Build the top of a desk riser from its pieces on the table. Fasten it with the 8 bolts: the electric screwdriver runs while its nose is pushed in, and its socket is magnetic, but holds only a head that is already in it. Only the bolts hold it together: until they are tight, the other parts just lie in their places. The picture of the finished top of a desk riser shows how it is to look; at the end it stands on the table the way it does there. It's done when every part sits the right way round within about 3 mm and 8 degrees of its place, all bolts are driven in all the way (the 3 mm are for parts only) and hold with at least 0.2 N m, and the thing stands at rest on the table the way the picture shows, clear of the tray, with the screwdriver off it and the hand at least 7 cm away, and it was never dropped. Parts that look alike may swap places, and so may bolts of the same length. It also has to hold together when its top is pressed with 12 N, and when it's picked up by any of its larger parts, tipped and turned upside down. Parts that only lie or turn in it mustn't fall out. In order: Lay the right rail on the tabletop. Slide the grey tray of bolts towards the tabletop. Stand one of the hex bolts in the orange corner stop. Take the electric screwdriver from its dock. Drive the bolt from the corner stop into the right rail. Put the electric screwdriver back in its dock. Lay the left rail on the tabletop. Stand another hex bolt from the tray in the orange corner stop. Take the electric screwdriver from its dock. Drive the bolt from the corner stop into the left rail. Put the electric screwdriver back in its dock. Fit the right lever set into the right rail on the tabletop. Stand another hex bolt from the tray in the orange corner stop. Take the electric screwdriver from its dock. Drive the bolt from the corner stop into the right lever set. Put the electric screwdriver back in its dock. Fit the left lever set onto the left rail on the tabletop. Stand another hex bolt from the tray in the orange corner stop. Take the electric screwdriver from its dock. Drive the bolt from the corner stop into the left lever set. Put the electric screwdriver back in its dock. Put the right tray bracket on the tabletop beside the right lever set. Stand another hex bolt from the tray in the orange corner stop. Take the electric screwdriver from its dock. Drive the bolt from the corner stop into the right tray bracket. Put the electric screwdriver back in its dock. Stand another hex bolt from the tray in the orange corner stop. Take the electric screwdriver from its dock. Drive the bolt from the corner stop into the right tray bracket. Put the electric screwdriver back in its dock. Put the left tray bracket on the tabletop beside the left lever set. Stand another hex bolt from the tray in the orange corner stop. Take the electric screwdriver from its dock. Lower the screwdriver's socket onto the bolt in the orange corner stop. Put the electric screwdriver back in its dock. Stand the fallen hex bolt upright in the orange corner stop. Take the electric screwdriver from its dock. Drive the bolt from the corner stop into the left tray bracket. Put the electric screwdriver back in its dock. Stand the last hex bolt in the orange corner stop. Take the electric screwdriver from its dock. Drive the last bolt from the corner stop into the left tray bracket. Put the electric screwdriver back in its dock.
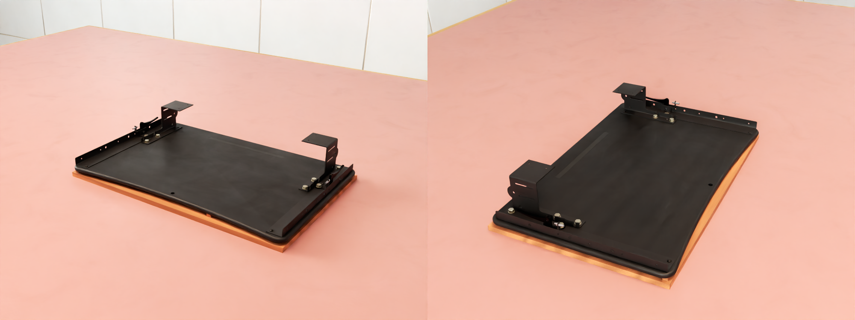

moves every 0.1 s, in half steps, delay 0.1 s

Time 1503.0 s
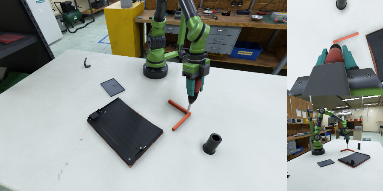C543 R548596355511597479415499448041e522505433

R501502498501530498500
R500500500501532498500
R500498500500530500500
R500498500500530500500
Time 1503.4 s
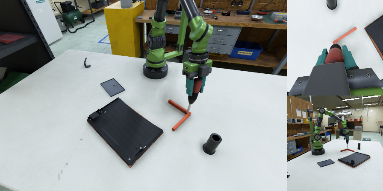C543 R548597355506597478405499469041e523505433

R498498499499530497500
R498498499499530497500
R500498500500526500500
hold
